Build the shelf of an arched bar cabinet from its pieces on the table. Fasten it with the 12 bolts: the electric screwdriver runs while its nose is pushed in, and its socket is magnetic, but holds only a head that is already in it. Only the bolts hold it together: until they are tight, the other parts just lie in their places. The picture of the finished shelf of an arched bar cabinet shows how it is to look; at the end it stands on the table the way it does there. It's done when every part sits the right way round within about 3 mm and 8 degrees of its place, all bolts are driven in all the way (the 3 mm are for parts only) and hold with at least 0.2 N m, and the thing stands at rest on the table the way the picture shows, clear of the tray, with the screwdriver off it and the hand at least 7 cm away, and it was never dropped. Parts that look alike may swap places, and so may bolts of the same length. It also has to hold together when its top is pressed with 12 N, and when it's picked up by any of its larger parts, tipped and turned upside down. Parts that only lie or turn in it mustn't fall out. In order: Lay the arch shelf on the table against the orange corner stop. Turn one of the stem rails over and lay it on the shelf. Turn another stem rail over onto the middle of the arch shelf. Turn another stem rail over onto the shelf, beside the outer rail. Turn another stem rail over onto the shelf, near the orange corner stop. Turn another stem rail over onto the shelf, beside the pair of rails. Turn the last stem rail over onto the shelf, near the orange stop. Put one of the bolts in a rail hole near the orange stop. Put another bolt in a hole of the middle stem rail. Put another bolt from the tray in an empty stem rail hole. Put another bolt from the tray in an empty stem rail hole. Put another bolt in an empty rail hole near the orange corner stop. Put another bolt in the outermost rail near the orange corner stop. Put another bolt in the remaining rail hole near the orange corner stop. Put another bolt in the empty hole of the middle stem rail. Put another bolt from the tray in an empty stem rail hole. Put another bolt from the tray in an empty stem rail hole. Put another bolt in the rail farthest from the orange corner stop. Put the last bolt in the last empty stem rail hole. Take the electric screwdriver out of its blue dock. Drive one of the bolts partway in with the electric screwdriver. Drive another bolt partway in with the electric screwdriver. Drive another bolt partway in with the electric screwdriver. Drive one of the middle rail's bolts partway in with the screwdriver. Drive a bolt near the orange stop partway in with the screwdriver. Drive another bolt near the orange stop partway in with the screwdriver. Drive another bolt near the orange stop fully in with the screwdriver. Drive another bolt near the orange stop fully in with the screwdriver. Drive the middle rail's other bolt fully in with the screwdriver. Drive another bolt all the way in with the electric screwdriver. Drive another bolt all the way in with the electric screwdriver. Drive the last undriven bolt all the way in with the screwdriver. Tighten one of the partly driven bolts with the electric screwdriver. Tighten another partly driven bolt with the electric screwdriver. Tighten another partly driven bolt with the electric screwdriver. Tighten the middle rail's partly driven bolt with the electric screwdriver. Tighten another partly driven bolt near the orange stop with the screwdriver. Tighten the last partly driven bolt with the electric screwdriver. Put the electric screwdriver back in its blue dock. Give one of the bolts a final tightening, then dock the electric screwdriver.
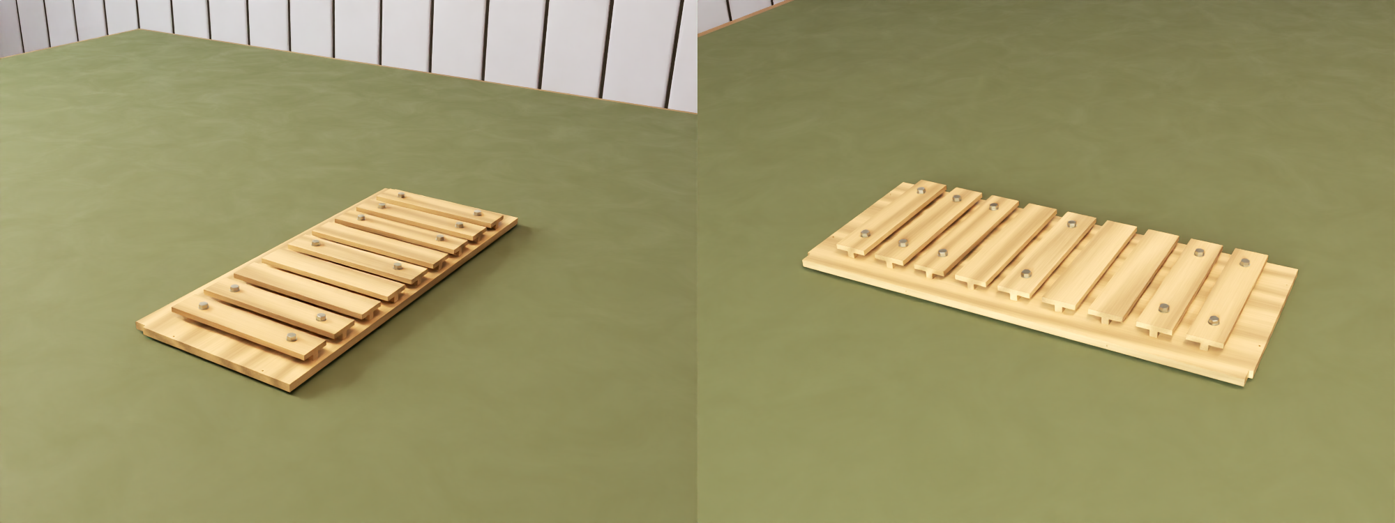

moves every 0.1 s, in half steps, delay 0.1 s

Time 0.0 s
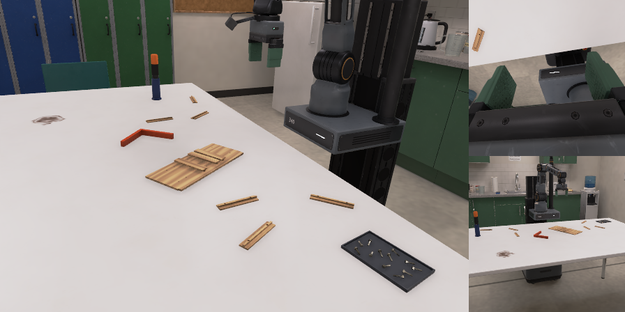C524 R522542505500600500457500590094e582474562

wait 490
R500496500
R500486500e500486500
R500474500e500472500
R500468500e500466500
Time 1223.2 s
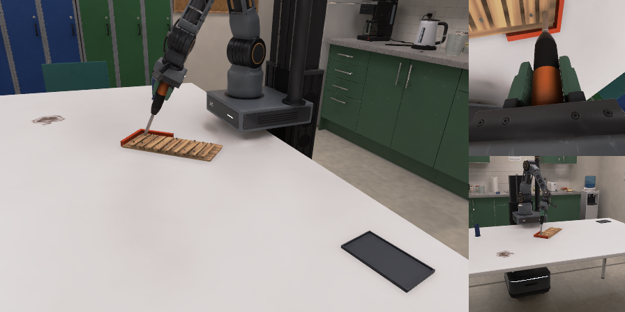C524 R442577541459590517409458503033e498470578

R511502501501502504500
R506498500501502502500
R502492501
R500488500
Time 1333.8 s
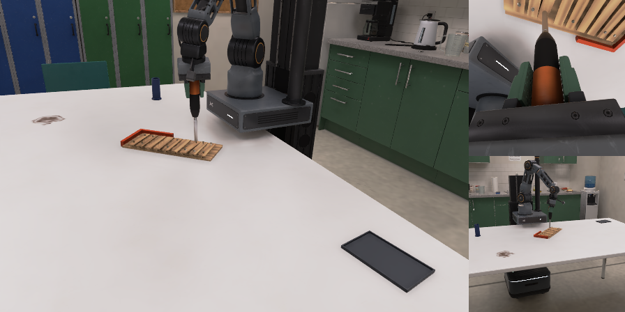C524 R471572527498598517402502479033e502470577

R503498510496500501500
R505498509496500501500
R504498507
R501498504
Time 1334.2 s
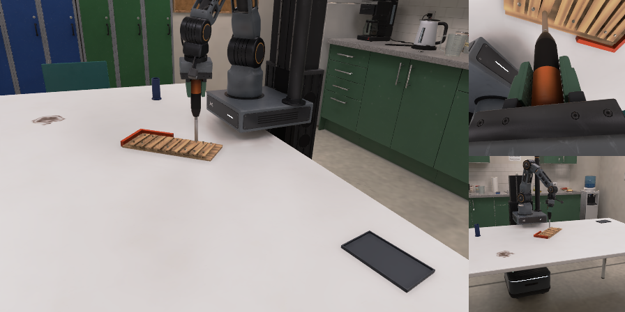C524 R471572529497599514402500479033e504469580

R499498502
R498498501
hold
R499498498
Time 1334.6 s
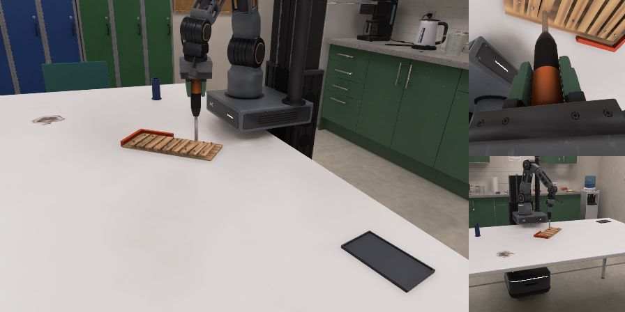C524 R471572529497599514402500479033e504469579

hold
R502498499
R502498501
hold
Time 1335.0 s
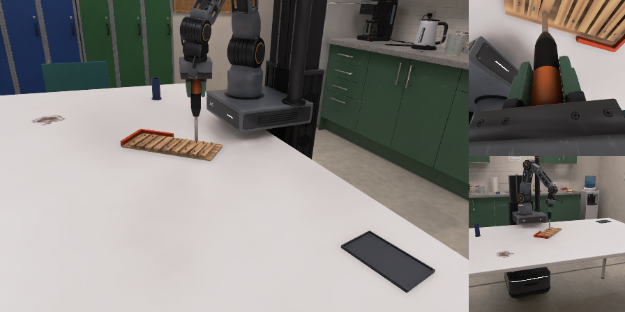C524 R471572528497599515402500479033e504469579

R501498502
hold
hold
hold
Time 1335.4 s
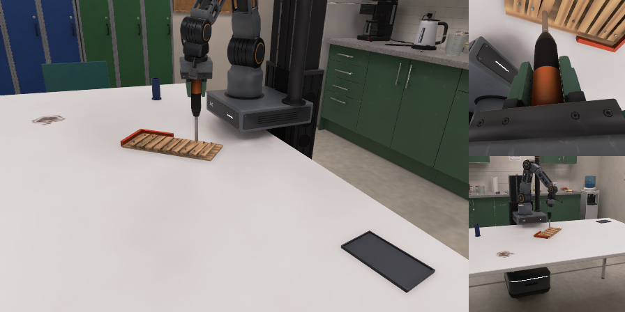C524 R471572528497599514402500479033e504469579

hold
hold
hold
hold
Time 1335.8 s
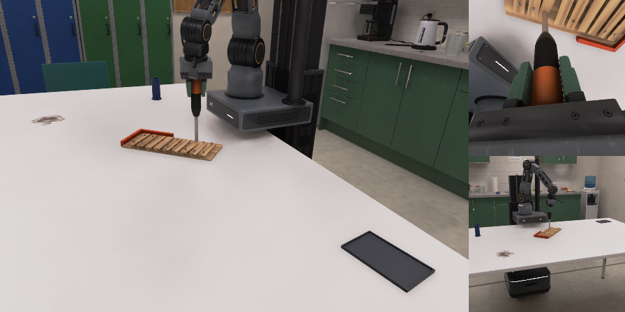C524 R471572528497599514402500479033e504469579

hold
hold
hold
hold
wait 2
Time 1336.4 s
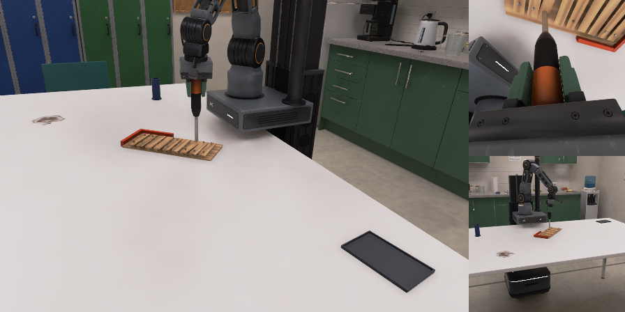C524 R471572528497599514402500479033e504469579

hold
hold
hold
hold
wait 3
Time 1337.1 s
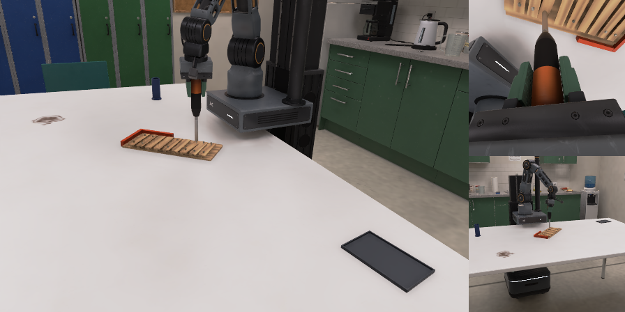C524 R471572528497599514402500479033e504469579

hold
hold
hold
R500500500
hold
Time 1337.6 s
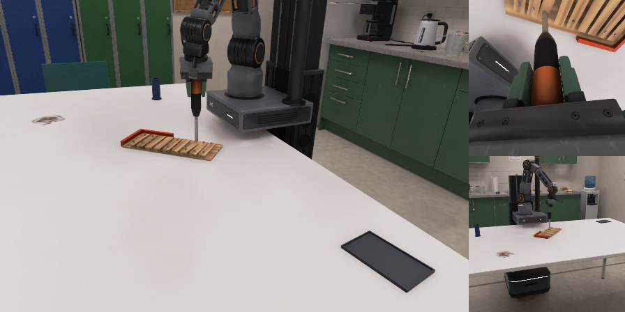C524 R471572528497599514402500479033e504469579

hold
R501500502
R501502502
hold
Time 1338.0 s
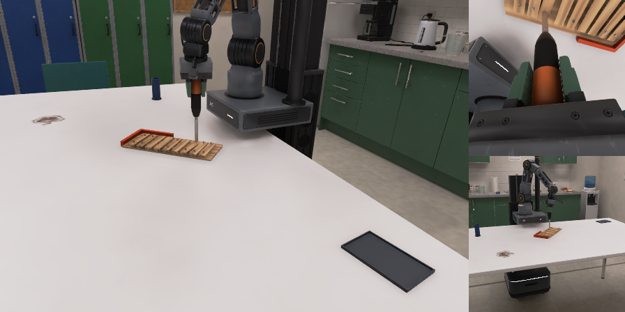C524 R471572528497599514402500479033e504469579

R500498500
hold
hold
hold
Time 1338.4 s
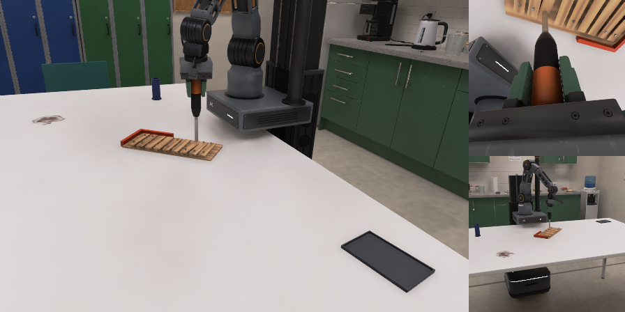C524 R471572528497599515402500479033e504469579

hold
hold
hold
hold
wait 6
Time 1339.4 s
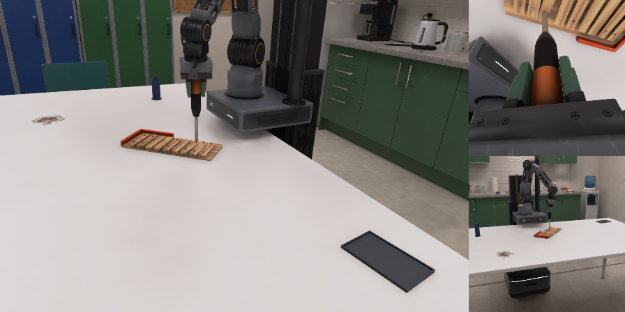C524 R471572528497599515402500479033e504469579

hold
hold
hold
hold
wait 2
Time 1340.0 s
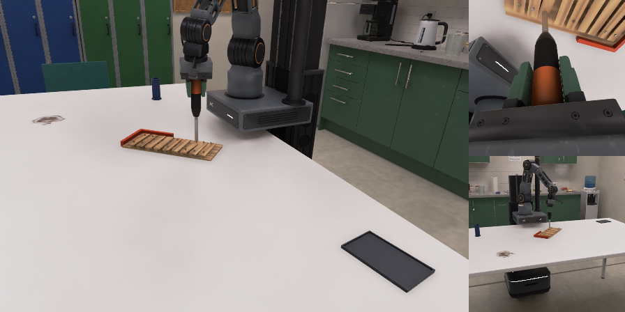C524 R471572528497599515402500479033e504469579

hold
hold
R498498501
R496500501
R496500501
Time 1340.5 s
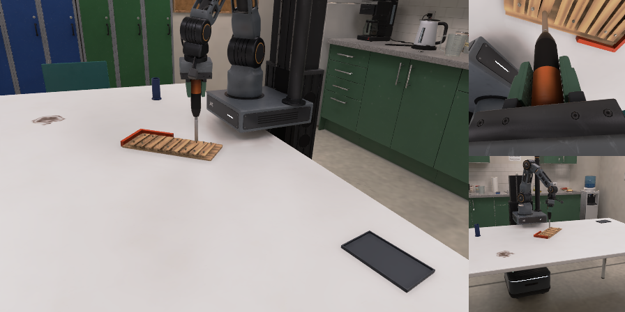C524 R471572528497599515402501479033e503469579

R496500501
R500498500
hold
hold
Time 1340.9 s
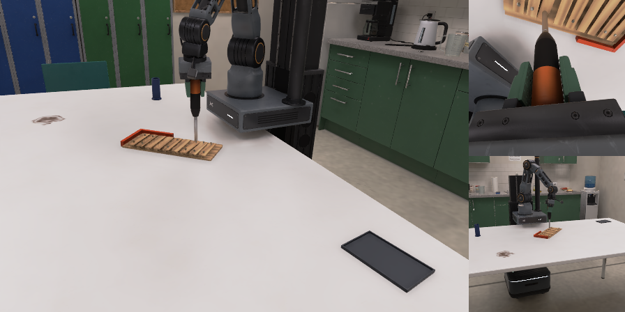C524 R471572528497599515402501479033e503469579

hold
hold
hold
hold
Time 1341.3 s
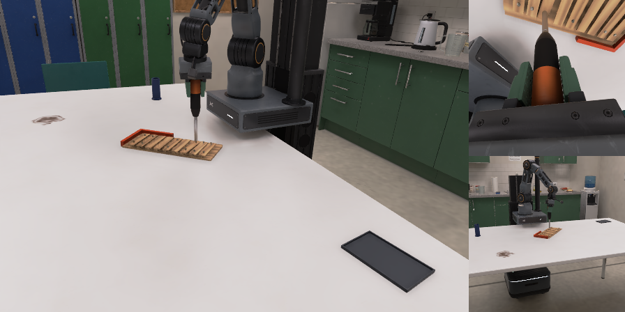C524 R471572528497599515402500479033e503469579

hold
hold
hold
hold
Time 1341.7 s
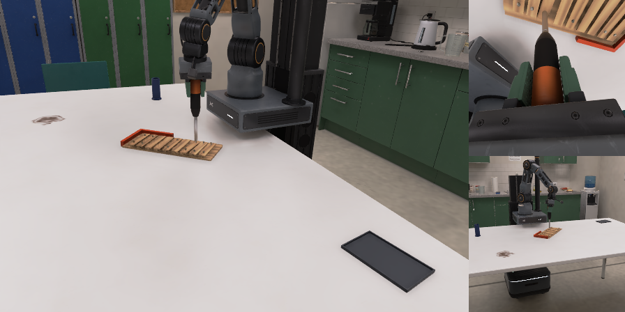C524 R471572528497599515402500479033e503469579

hold
hold
hold
hold
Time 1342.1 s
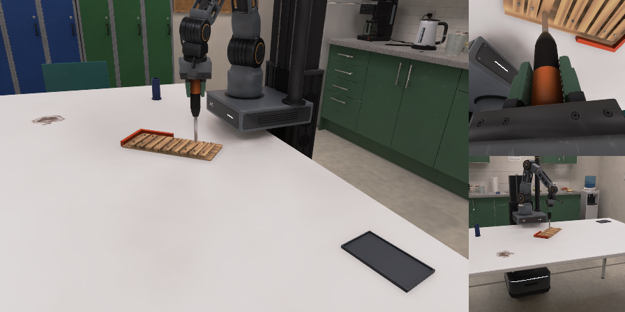C524 R471572528497599515402500479033e503469579

hold
hold
hold
hold
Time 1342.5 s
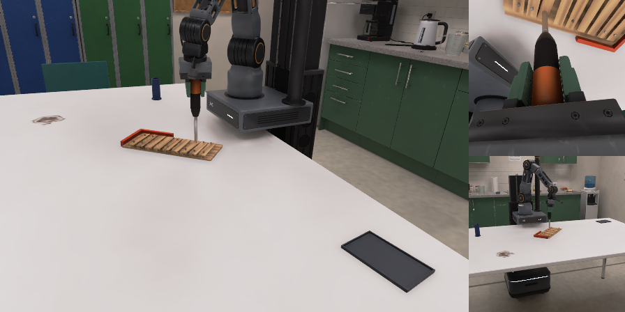C524 R471572528497599515402500479033e503469579

hold
hold
hold
hold
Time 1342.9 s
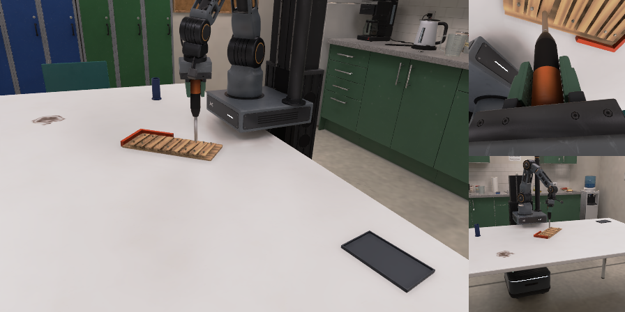C524 R471572528497599515402500479033e503469579

R498500501
R496500501
R496500501501500502500
hold
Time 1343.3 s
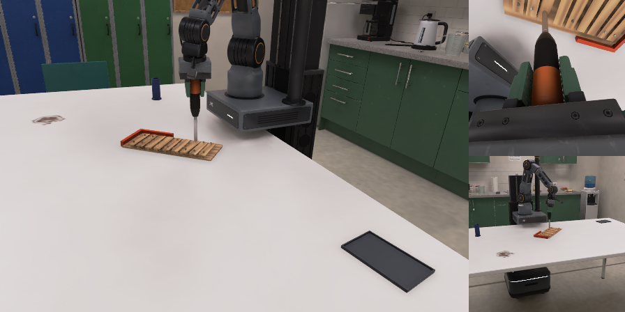C524 R470572529497599515402500479033e503469579

R498500501
R496500501
hold
R496500501
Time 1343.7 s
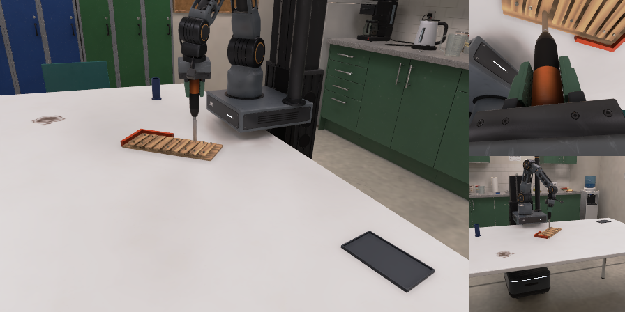C524 R470572529497599515402501479033e503469579

hold
R498502501
R500504500
R500506500
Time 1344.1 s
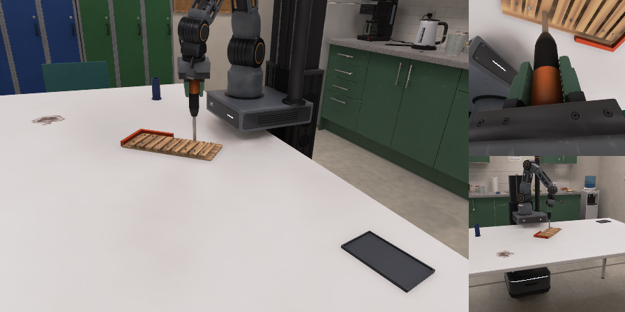C524 R470572529497599515402500479033e503469579

hold
R498506501
R498508501
R498508501
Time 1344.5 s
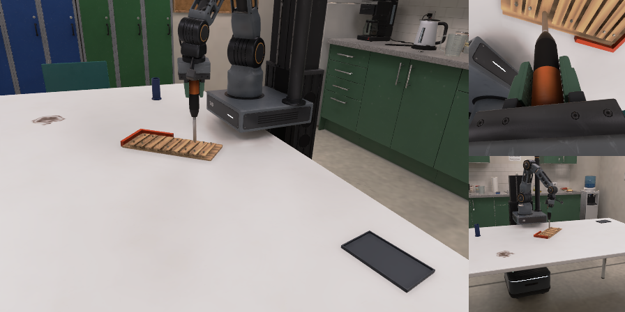C524 R470572529497599515402500479033e503469578

R500508500
hold
hold
hold
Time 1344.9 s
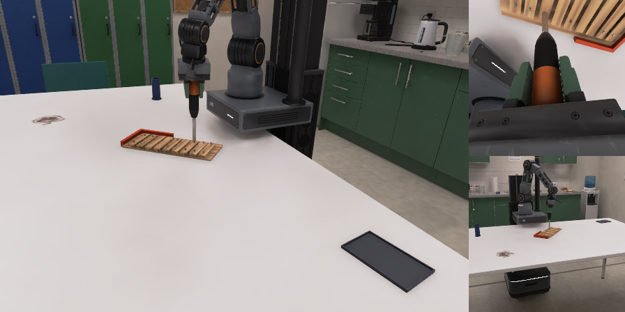C524 R470573528497599515402500479033e503469578

hold
hold
hold
hold
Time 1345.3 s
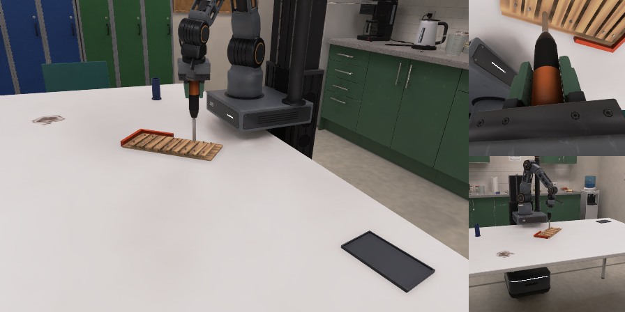C524 R470573528497599515402500479033e503469578

hold
hold
hold
hold
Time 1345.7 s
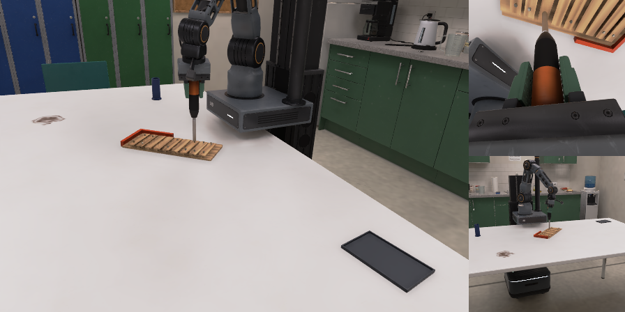C524 R470573528497599515402500479033e503469578

hold
hold
hold
hold
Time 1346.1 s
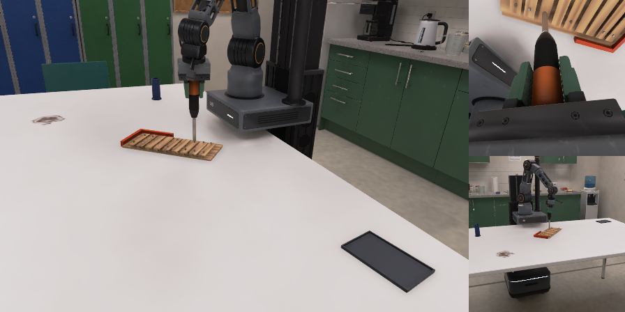C524 R470573528497599515402500479033e503469578

hold
hold
R500506500500500500500
hold
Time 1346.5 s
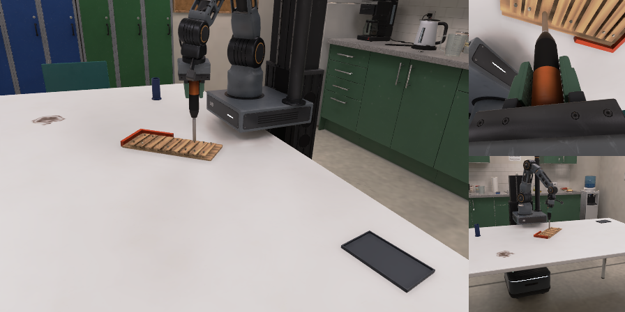C524 R470573528497599515402500479033e503469578

hold
hold
hold
hold
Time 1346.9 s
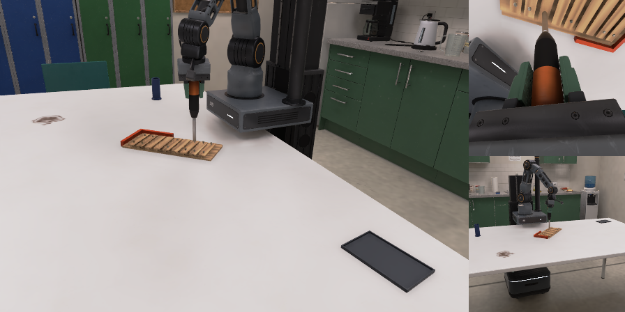C524 R470573528497599515402500479033e503469578

hold
R501504502
hold
hold
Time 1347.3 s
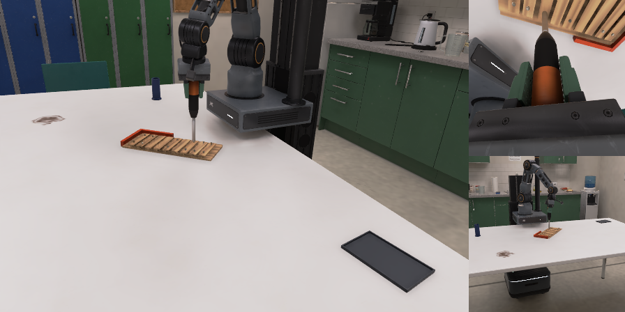C524 R470573529497599515402500479033e503469578

hold
hold
hold
hold
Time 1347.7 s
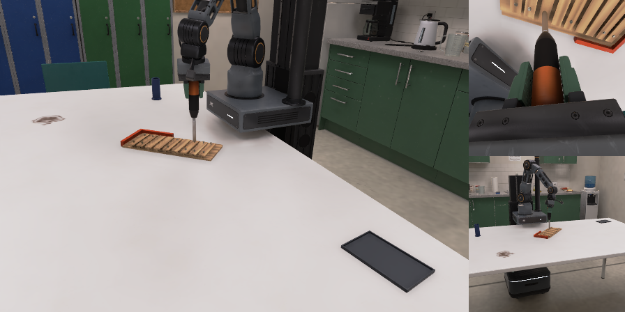C524 R469573529497599515402501479033e503469578

hold
hold
hold
hold
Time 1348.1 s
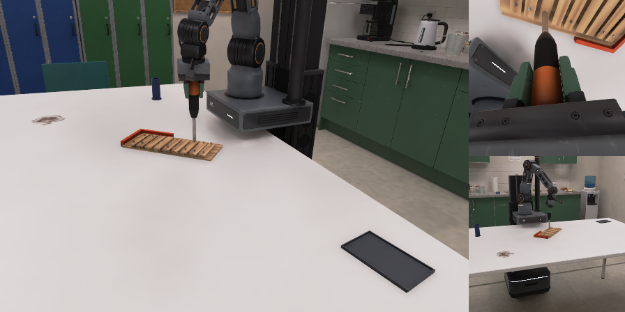C524 R469573529497599515402501479033e503469578

hold
hold
hold
hold
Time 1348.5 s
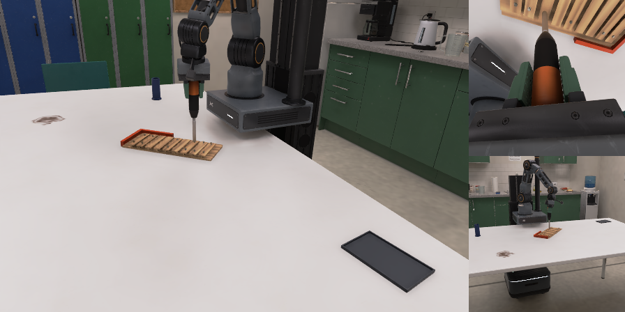C524 R469573529497599514402500478033e503469578

hold
hold
hold
hold
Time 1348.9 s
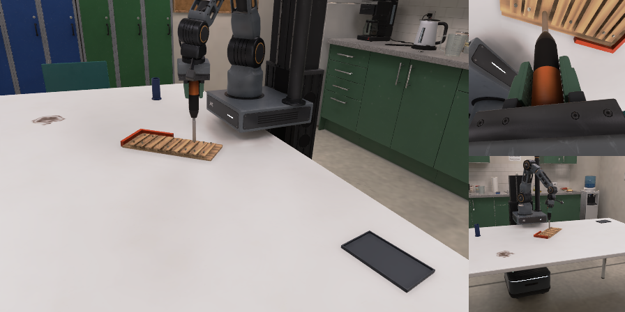C524 R469573529497599514402500479033e503469578

hold
hold
hold
hold
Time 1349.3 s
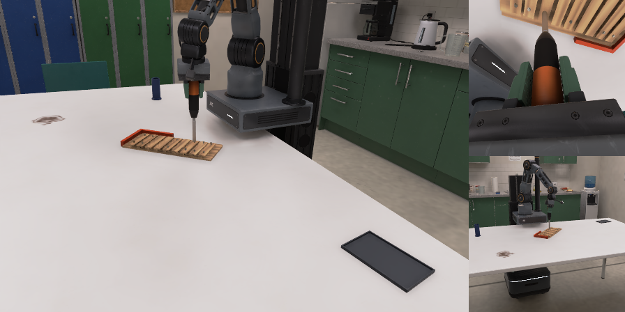C524 R469573529497599514402500479033e503469578

hold
R500506500
hold
R500508500
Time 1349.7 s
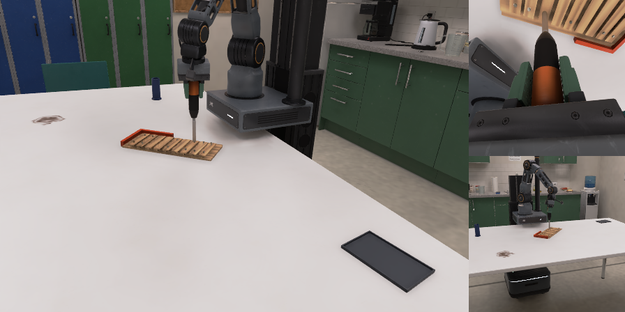C524 R469573529497599514402500478033e503469578

hold
hold
hold
R500508500
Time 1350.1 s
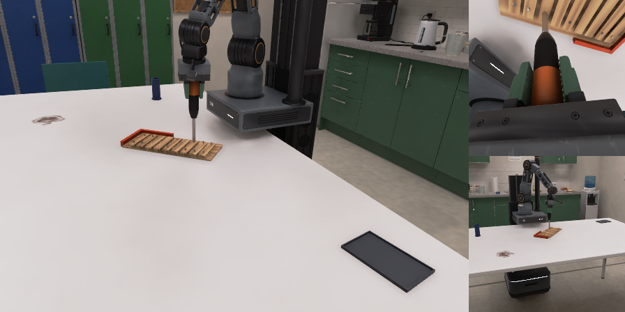C524 R469573529496599514402499478033e503469578

hold
R501508502
R500508500
R498510501
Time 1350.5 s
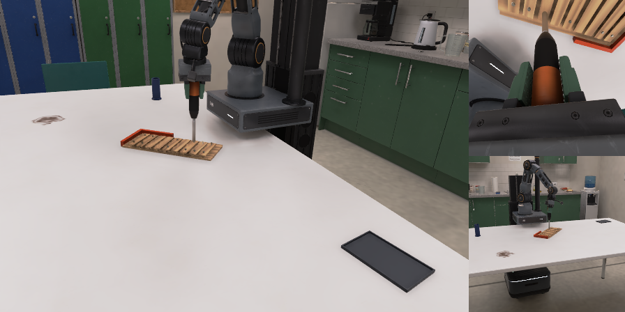C524 R470573529496599516402500479033e503469577

hold
R502510501
R501512498
R500514500
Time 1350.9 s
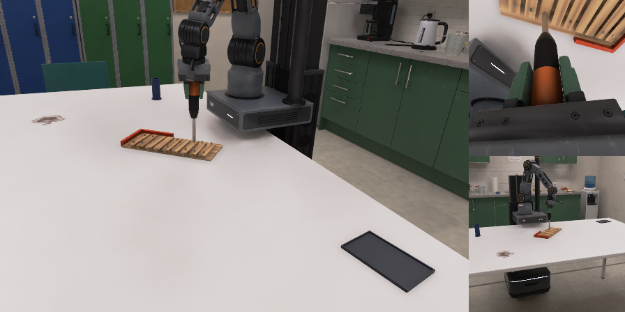C524 R469573529497599515402500479033e502469578

hold
hold
R500514500
hold
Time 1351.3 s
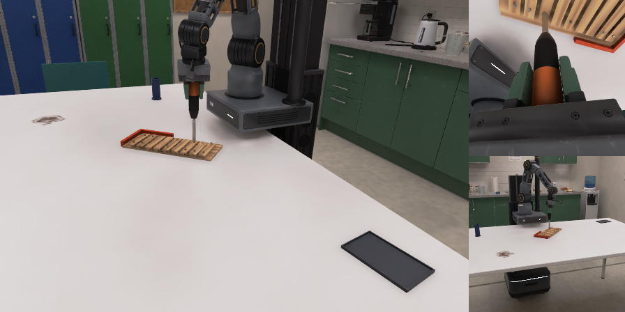C524 R469573529497599515402500479033e502470577

R500516500
hold
hold
hold
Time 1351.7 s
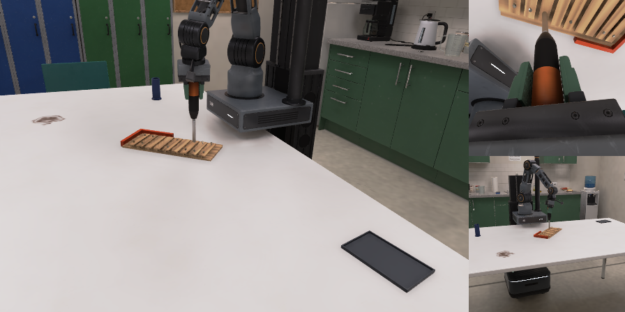C524 R469574528497599515402500479033e502470577

hold
hold
hold
R501514502
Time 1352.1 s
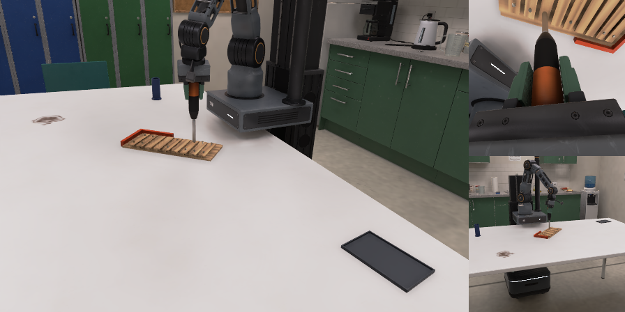C524 R469574529497599515402500479033e502470577

hold
hold
hold
hold
